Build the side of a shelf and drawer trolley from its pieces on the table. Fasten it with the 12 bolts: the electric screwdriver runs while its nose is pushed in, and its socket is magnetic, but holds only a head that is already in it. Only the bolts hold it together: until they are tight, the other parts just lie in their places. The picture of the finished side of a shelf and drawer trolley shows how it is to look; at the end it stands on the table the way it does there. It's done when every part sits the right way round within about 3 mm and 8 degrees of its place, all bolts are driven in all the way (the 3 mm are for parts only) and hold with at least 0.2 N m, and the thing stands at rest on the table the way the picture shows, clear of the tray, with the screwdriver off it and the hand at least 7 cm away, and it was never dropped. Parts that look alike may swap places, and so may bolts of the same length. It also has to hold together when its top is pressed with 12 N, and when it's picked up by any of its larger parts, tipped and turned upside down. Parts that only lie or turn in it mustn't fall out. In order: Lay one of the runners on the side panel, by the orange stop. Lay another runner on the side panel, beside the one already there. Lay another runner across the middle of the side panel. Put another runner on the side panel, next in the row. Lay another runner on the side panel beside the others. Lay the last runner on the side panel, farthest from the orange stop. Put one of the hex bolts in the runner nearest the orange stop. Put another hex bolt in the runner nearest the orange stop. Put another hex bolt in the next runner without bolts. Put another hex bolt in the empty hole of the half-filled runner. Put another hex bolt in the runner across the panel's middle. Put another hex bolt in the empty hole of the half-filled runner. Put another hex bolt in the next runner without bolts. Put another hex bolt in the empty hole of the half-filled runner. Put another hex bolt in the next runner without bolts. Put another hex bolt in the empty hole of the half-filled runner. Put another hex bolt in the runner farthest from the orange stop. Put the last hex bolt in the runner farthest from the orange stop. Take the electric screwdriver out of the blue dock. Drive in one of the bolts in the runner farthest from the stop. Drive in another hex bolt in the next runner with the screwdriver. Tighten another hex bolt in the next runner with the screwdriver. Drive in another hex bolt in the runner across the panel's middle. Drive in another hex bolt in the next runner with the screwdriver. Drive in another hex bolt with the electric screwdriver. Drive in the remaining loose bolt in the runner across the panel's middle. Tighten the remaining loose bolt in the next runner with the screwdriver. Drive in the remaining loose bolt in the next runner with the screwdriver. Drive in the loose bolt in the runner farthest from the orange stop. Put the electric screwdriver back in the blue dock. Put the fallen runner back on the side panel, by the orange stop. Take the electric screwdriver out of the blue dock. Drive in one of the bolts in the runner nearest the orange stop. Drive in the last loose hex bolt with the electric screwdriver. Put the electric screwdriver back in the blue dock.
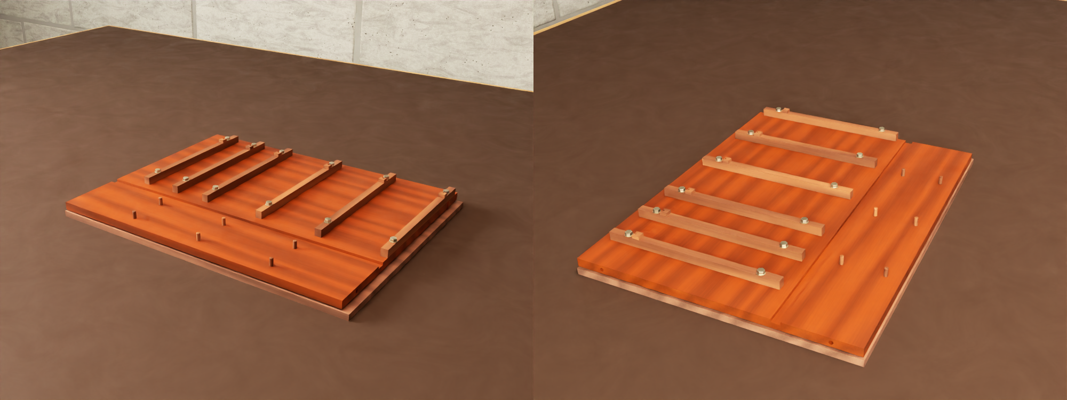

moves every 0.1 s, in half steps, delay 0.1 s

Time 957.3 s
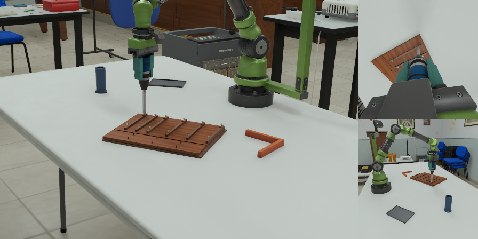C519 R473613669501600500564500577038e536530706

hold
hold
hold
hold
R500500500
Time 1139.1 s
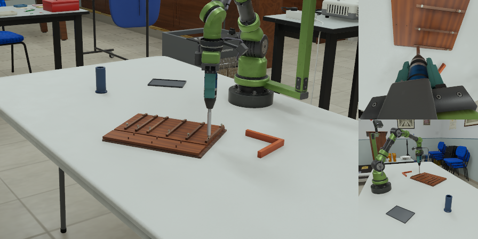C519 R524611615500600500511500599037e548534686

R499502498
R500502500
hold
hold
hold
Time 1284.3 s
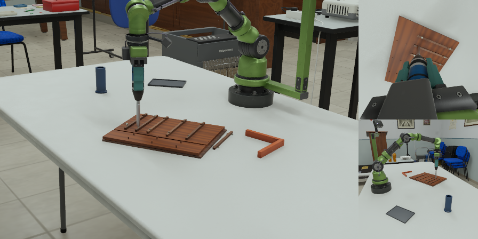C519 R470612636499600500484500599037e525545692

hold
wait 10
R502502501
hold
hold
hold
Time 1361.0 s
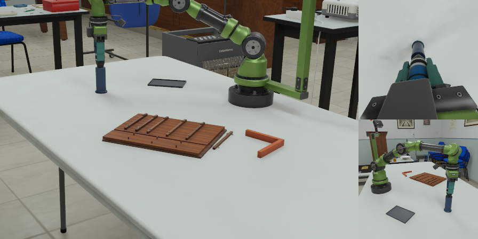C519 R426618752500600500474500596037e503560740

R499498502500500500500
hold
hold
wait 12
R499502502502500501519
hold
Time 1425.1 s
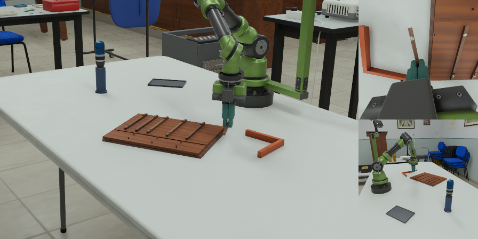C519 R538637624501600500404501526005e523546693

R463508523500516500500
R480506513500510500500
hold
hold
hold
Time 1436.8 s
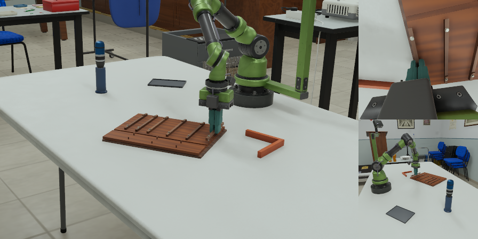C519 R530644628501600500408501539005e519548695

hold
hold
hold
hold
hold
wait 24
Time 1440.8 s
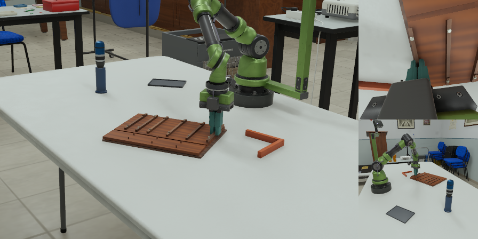C519 R531645628501600500408501539005e519549694

hold
hold
hold
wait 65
R501502498
R501504498
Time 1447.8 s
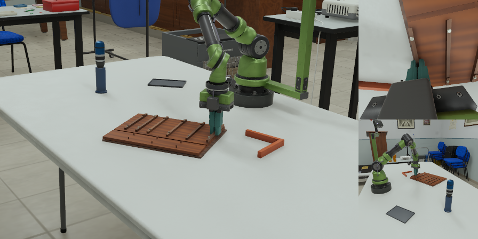C519 R531646628501600500408501539005e519549694

R500504500
R500504500
R500504500
hold
R500502500
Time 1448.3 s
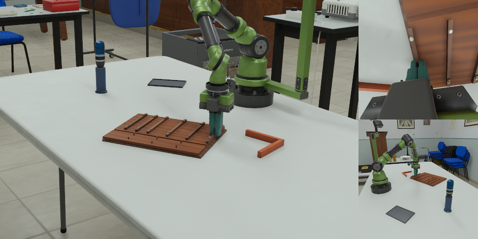C519 R531646628501600500408501539005e519549694

hold
hold
hold
hold
hold
hold
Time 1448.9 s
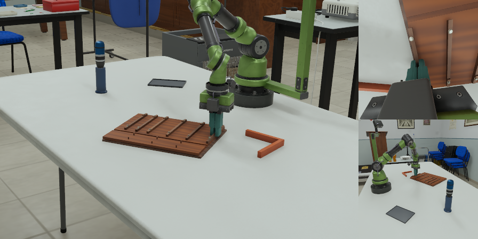C519 R531646628501600500408501539005e519549694

hold
hold
hold
hold
hold
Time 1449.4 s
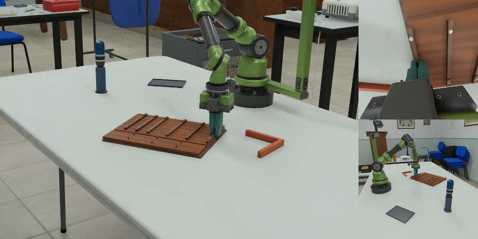C519 R531646628501600500408501539005e519549694

hold
hold
hold
hold
hold
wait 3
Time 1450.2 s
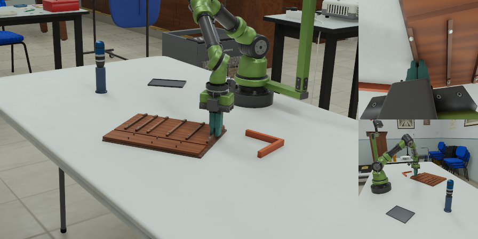C519 R531646628501600500408501539005e519549694

hold
hold
hold
hold
R500502500500500500515
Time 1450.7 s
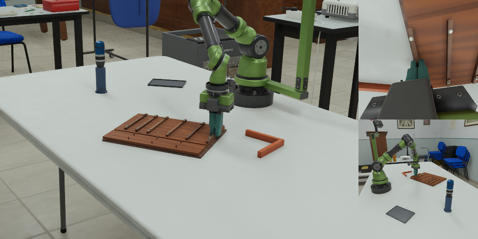C519 R531646628501600499408501539005e519549694

R500502500500500500510
hold
hold
hold
hold
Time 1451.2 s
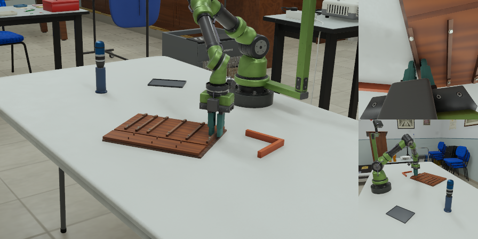C519 R531646628501600500408501539015e519549694

hold
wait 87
R500496500
R500490500
R502480499
R501470498
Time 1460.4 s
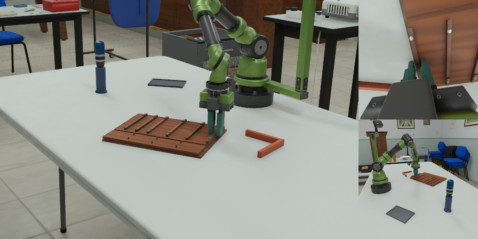C519 R531645628501600500408501539015e519549694

R500452500
R500430500e515472523
R499410502500504500505
R496398501500508500500
R484396504500512500506
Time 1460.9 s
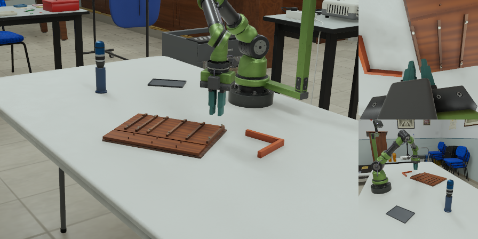C519 R531627628500600499409501541015e523542699

R473400509500518500500e523470531
R457408513500524500507
R439420517500530500500
R427434525498536499506
R420448536498538501500
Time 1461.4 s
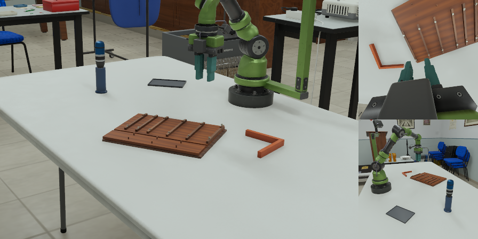C519 R517600632500600498422502562034e530532709

R416460543499538502507
R413470551499538502500e494496529
R412480557498536501506
R411488560498536501500
R412492563499536502507
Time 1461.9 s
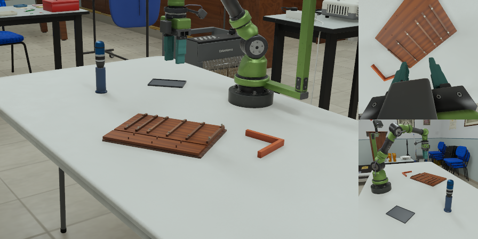C519 R493592646498600496448502586047e530531718

R416496564499536502500
R419500569499534502505
R421500576499534502500e488506530
R426498581498534501506
R434496583499532502500
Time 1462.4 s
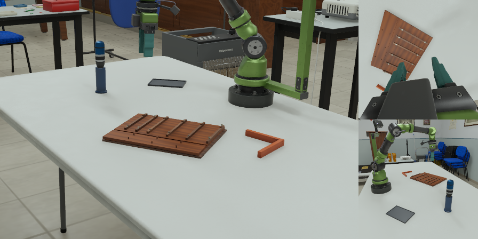C519 R471592666496600496479503598065e527532725

R437498584499530502504
R438502589499530502500
R440504591499532502500e490508530
R443500588499532502500
R448498590499530502500
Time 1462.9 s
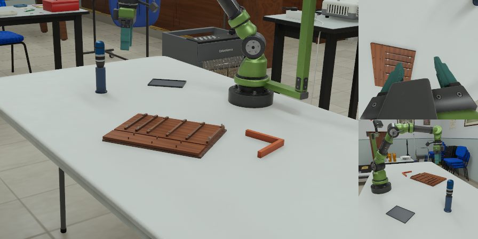C519 R456592687493600496506504600069e526533731

R452496593501528502500
R453498595501528502500
R455500597499528502500e484516529
R454500599499528502500
R452502601501528502500
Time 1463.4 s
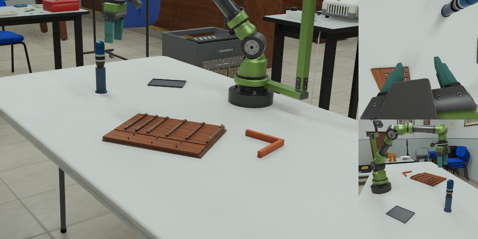C519 R442591713491600498532505595069e522536738

R453504601501528502500
R460504601501528502500
R464506600501528502500
R465508598499526502500
R466516584499520502500
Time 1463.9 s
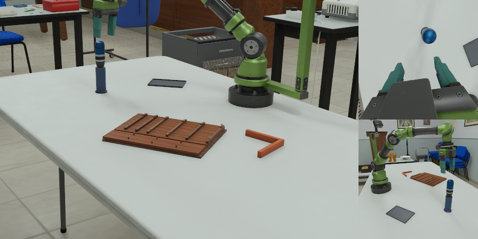C519 R431592741489599501556505583069e516543743

R471526560502514501500
R478524533502508501500
R491512512
hold
hold
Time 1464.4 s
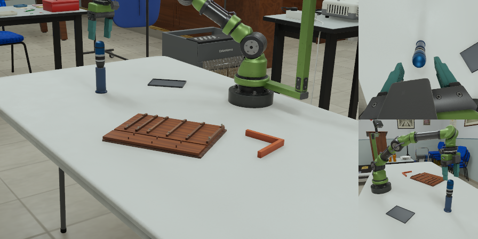C519 R426597752489599502563505577069e509552746

hold
hold
R500500500
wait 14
R499506502501502498486
R499534504500502494500
R501562504497500489485
R502576501495500486500
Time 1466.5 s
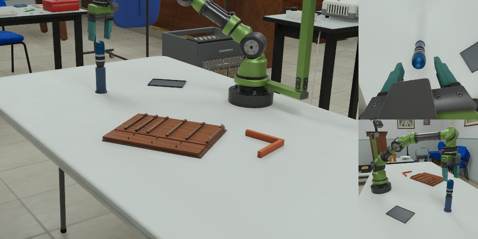C519 R425600753491600503564504577069e508554746

R501576496497500489500
R500564494498500493500
R499544496
R499522498
hold
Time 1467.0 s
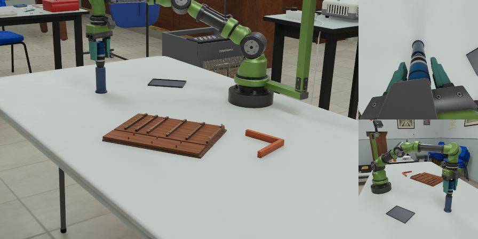C519 R426617752499600500564501577054e504561747

hold
R500500500500500500460
R500500500500500500460
R500500500500500500460
hold
R499500502500500500460
R498500499500500500462
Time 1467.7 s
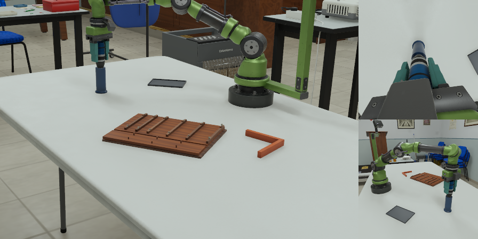C519 R426618752500600500564500577038e504561747

hold
hold
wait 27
R499492498
R501482498
R503458497499500502500
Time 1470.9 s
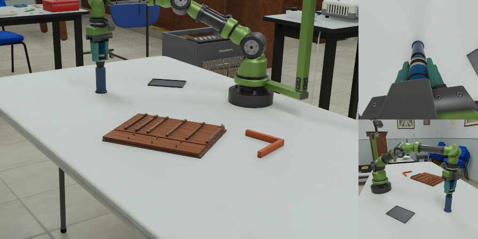C519 R426618752500600500564500577038e504561747

R504438499501500504500
R504426499502500507500
R507420498504500509500
R510420494504500509500
R515422492502500509500
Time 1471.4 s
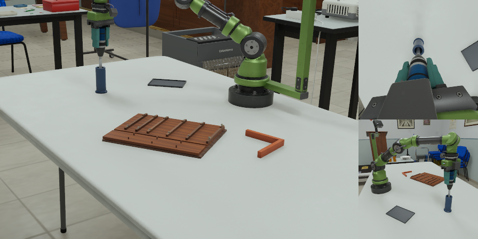C519 R427602751495600502564502577038e507555745

R533444472
R557470445501500498500
R564488424e564430472
R559494413497500495500
R545496403498500493500
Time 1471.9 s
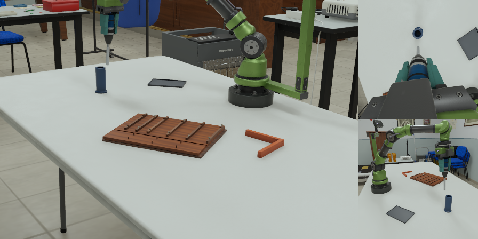C519 R438590741492600503564503577038e520538741

R533496395498500493500
R517496395498500493500
R501498399498500493500
R477500417497500495500
R458502443497500497500
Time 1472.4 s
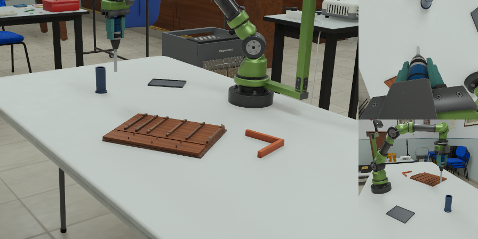C519 R444590711499600501564500577038e519538729

R465502470
hold
hold
R499498502500500500500
hold
